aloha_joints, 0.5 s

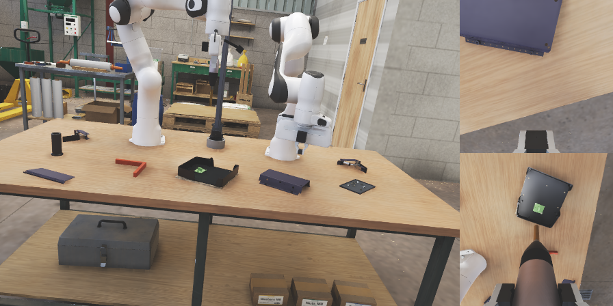R joints 109 -25 -55 114 -20 81 -30, 423 -24 455, 0 1 -100, 100 -1 0, 37. L joints 55 12 -51 132 15 41 -27, 580 329 189, 0 0 -100, 34 94 0, 0. Camera 1781 46 527, -95 2 -30, -1 99 10
[0.958, 0.209, -0.898, 2.306, 0.254, 0.723, -0.469, 0.00, 1.897, -0.430, -0.963, 1.982, -0.351, 1.419, -0.526, 0.46]

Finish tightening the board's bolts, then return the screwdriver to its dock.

[0.833, 0.276, -0.862, 2.261, 0.486, 0.869, -0.424, 0.63, 1.721, -0.604, -0.880, 2.135, -0.456, 1.430, -0.375, 0.34]
